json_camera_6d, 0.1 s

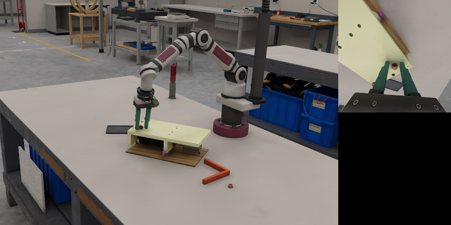R -114 57 1650, -13 86 49, -90 11 -43, 30. Camera 699, 4 -95 -32
{"arm": {"position": [-0.114, 0.057, 1.650], "rotation": [0.419, 0.498, -0.760, -0.899, 0.106, -0.426], "gripper": 0.030}}

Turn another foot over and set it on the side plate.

{"arm": {"position": [-0.114, 0.057, 1.650], "rotation": [0.419, 0.497, -0.760, -0.898, 0.106, -0.426], "gripper": 0.001}}
